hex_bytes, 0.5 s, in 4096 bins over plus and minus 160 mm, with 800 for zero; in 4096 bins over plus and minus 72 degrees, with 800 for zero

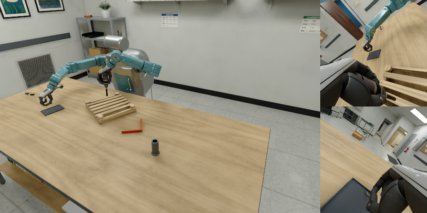R -896 720 1321, 0 97 -23, -65 -17 -74, 0, tips 17 41 104, 19 52 109, 7 45 65. L -404 529 1316, 0 100 0, 100 0 0, 25, tips 19 -26 124, 23 -66 124, 6 -68 123. Base. Camera 761, -1 49 87, 100 2 0

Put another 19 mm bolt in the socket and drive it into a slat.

7FD8748458127EA883FFF8008008008027FF801800800800800800800800800800E36800800800800800800800800800800800800
